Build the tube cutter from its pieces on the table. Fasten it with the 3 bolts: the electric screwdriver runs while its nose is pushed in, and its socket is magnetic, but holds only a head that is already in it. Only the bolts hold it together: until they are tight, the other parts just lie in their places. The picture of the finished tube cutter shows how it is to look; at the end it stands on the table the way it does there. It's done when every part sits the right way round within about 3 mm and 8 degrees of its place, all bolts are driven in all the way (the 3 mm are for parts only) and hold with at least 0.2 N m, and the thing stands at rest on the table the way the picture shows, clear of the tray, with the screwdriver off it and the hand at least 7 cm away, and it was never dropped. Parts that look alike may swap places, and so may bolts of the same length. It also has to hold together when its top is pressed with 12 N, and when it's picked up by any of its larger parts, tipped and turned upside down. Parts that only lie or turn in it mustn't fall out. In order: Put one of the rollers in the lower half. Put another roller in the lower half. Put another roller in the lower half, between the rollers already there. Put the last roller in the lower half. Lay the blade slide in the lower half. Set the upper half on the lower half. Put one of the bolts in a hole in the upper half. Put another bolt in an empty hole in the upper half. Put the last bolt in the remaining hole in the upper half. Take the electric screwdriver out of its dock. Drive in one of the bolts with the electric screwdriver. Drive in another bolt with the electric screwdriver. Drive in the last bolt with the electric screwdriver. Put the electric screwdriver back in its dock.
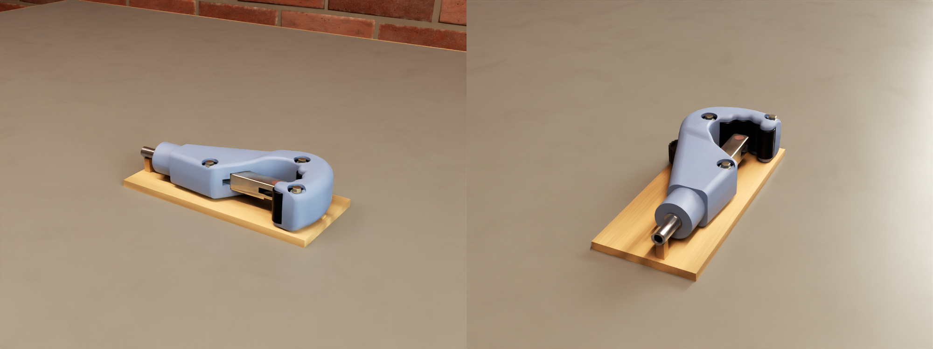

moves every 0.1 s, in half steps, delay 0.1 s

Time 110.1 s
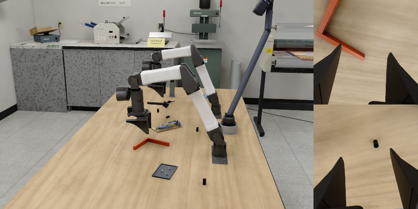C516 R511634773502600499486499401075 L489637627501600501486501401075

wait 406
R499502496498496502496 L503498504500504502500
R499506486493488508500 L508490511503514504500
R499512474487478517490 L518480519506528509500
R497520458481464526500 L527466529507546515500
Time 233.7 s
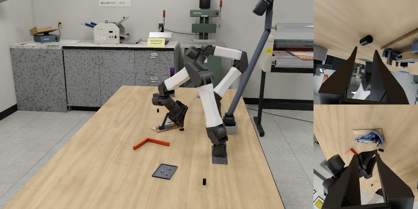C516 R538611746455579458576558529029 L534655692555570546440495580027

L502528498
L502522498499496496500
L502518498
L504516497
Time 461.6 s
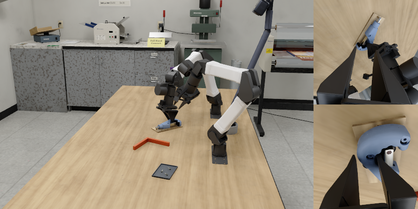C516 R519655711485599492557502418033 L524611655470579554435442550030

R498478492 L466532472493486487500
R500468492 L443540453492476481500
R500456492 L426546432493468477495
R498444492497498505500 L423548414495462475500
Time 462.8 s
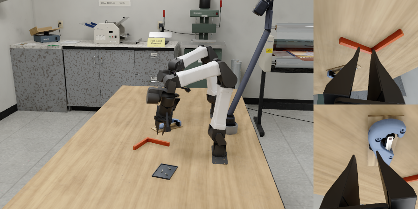C516 R521638718483597485572502430033 L501635610477588542403474500020

R526432576493440524500 L515544385524458487497
R531428579494434528500 L521540395522462489507
R537432578496430531500 L524534411521466494500
R541440571499432535500 L524530421520470496500
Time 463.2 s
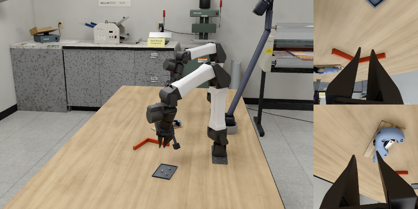C516 R524626731476594474591512459033 L504643591473584546405484474017

R545450558501436536500 L525526432518472498500
R542460546503442536500 L524522438516474499500
R540468537505450532500 L523520446515476501500
R537476529506456529500 L520520451513478501500
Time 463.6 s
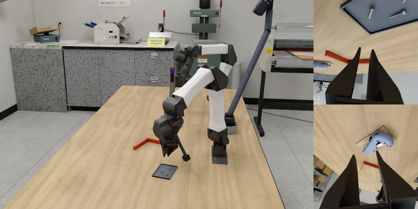C516 R530617740466587465594534495033 L508648579467580549410489457017

R535480523506462527500 L518518459513482501500
R533484520505466525500 L514514469511486502500
R528488517507470523500 L508508478
R525490513506474521500 L503502487
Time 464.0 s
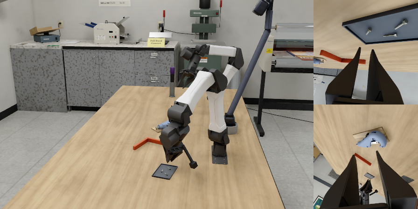C516 R535613744460582459585550516033 L512651573462577551415492448017

R522494510506478517500 L499500494502498502500
R518496507504484511500 L497498496
R513500505504488507500
hold
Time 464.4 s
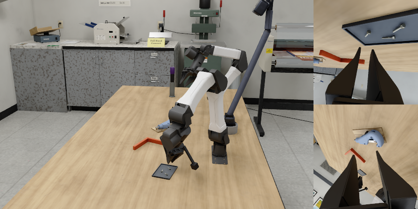C516 R537611746456579457577558528033 L512651572461577550416492447017

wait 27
L498500498
L500506500
L503514504502498500500
L501526506504498499500
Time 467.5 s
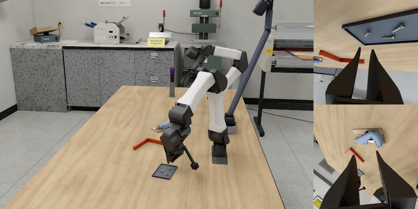C516 R537611746456579457575558530033 L512651572461577550416492447017

L502534510
L502536510
L502534508
L499528506
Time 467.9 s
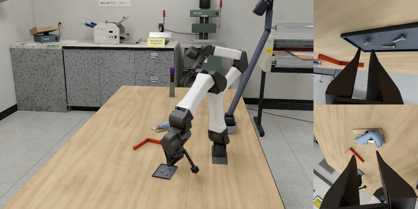C516 R537611746456579457575558530033 L513656573461577550416492447017

L499520506
L499514506
L501512506
L501510506504500497500
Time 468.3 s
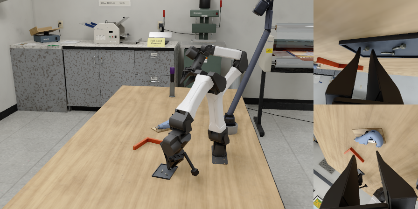C516 R537611746456579457575558530033 L513658573461577550416492446017

hold
L501506506504500499483
hold
hold
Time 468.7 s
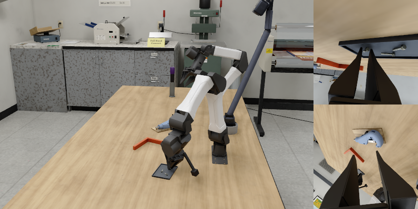C516 R537611746456579457575558530033 L513658573461577550416492446006

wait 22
L501504504
L496490503502500500500
L492474502500500502500
L490458502500498502500
L487448507500498502500
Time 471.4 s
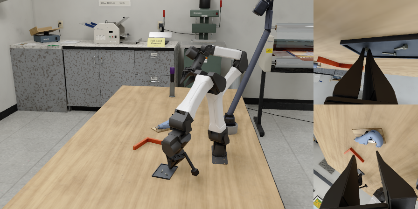C516 R537611746456579457575558530033 L513658573461577551416493446005

L485448515502494498500
L483458524505490493500
L482468532510486488500
L480476539513484485500
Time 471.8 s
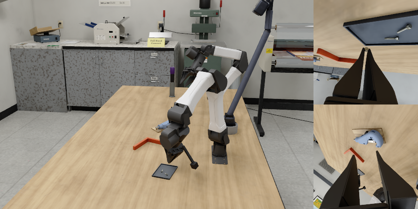C516 R537611746456579457575558530033 L511651575462577551417496444005

L477478548516478480500
L473476559519474476500
L470476574522470469500
L469478586525466464500
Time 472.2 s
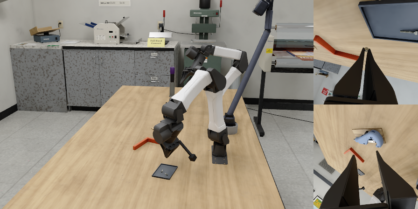C516 R537611746456579457575558530033 L508649583465577554425512435005

L474488599527462455500
L478498609528460449500
L481498612528460447500
L483494614526460448500
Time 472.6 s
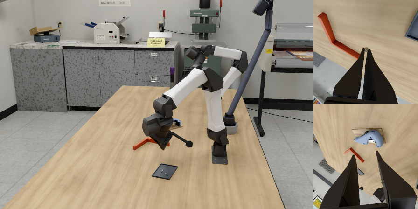C516 R537611746456579457575558530033 L505647599473576559447540425005

L487490615523460446500
L490490619521462445500
L495490622521462443500
L497488623519462443500
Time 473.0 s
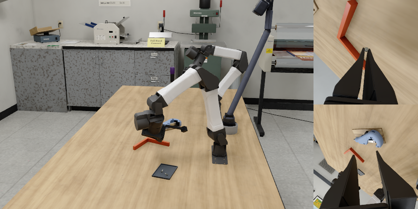C516 R537611746456579457575558530033 L502645619482575564482561423005

L501486622516462441500
L509488623514464440500
L516488623512464438500
L520488625509464437500
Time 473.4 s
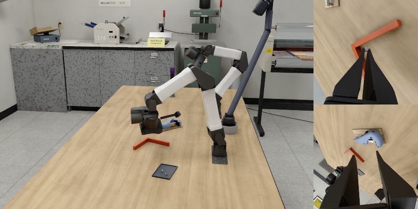C516 R537611746456579457575558530033 L502643639491573568521568430005

L522488624507466435500
L525488621505466436500
L530488616503466434500
L534488613499466435500
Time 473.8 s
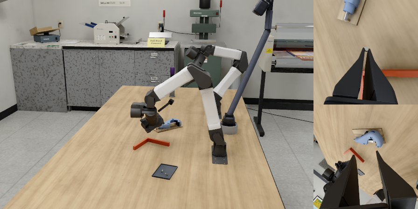C516 R537611746456579457575558530033 L504640660502571570558556441005

L537496611497468435500
L540504606495470438500
L542514593494472440500
L542518583493476446500
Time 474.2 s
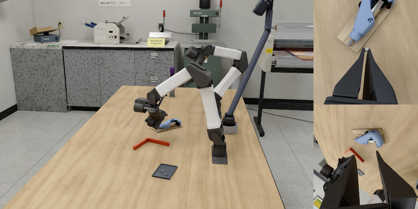C516 R537611746456579457575558530033 L509638679513569571584530455005

L537522570492480453500
L533524559492484461500
L527524541494488471500
L522524526496492478500
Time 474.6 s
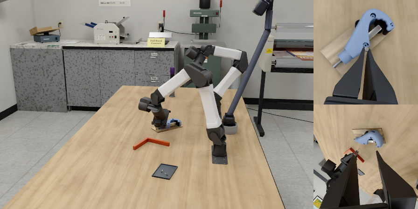C516 R537611746456579457575558530033 L515640692523568570594504466005

L517524515
L511524506
L509518502
L507514503
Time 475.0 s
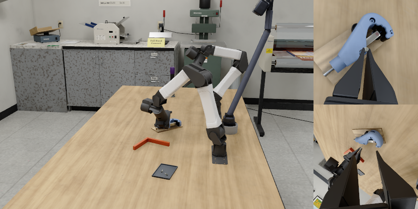C516 R537611746456579457575558530033 L517644695525567570595496470005

L507510503
hold
hold
hold
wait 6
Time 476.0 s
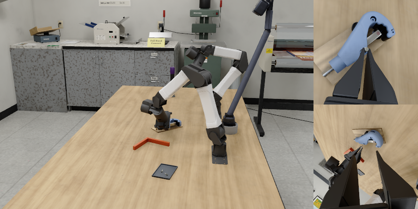C516 R537611746456579457576558530033 L517645695525567570595496470005

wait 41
L506508501499500496500
L504514499495500497500
L502518500493500497500
L504522497491500498500
L504522497
L502518500
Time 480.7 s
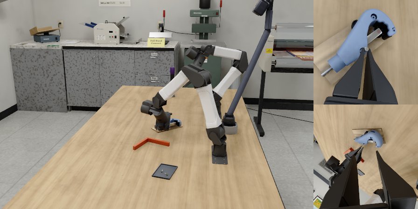C516 R537611746456579457576558530033 L517646695525569568595495470005

L504518499496500499500
L505522497493498497500
L507526492
L506528491491498496500
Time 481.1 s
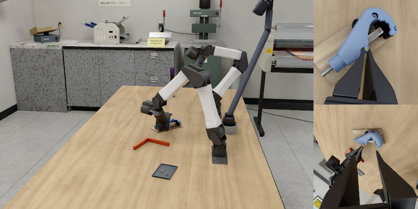C516 R537611746456579457576558530033 L517647695525569568595495470005

L508528490489498496500
hold
hold
hold
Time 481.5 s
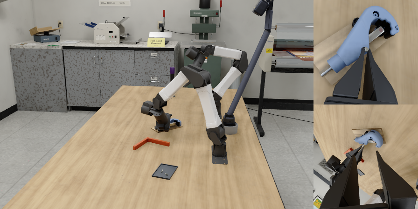C516 R537611746456579457576558530033 L517648695524570568595495470005

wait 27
L506520491
L500514492495498495500
L495506495499498496500
L495504497
L496502499501498496500
hold
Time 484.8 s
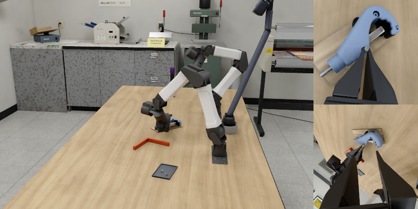C516 R538611746456579457576558530033 L517648695524569568596495471005

L496502499500500498514
L496502499500500498506
hold
hold
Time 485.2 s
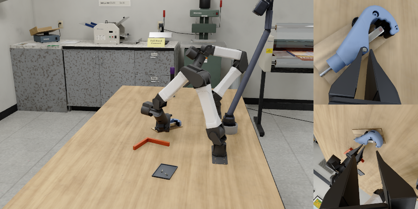C516 R538611746456579457576558530033 L517648694525569568595494471011

hold
hold
hold
hold
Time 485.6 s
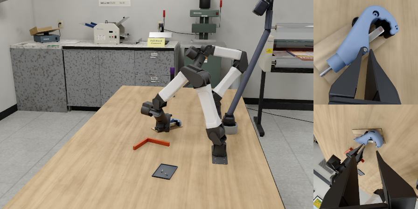C516 R538611746456579457576558530033 L517648694525569568595494471011

hold
hold
hold
hold
